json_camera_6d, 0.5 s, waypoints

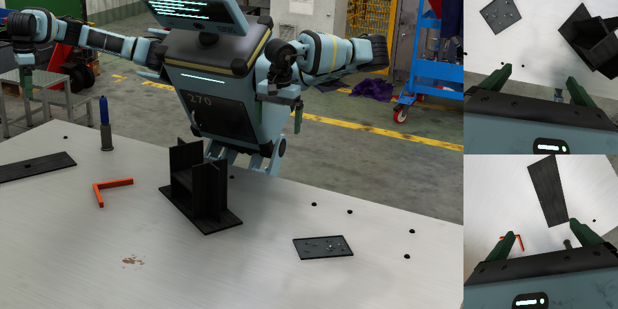R -661 -212 1992, -6 92 38, -43 -37 83, 110. L 130 -84 1753, 0 90 43, -87 -22 45, 110. Base. Camera 966, 1 -91 -42
{"right": {"position": [-0.661, -0.212, 1.992], "rotation": [-0.903, 0.113, -0.415, -0.426, -0.369, 0.826], "gripper": 0.110}, "left": {"position": [0.130, -0.084, 1.753], "rotation": [-0.500, 0.368, -0.784, -0.866, -0.216, 0.451], "gripper": 0.110}, "base": [0.000, 0.000, 0.000]}

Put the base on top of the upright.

{"right": {"position": [-0.660, -0.225, 2.008], "rotation": [-0.940, 0.140, -0.312, -0.342, -0.400, 0.850], "gripper": 0.110}, "left": {"position": [0.130, -0.084, 1.753], "rotation": [-0.500, 0.368, -0.784, -0.866, -0.216, 0.451], "gripper": 0.110}, "base": [0.000, 0.000, 0.000]}
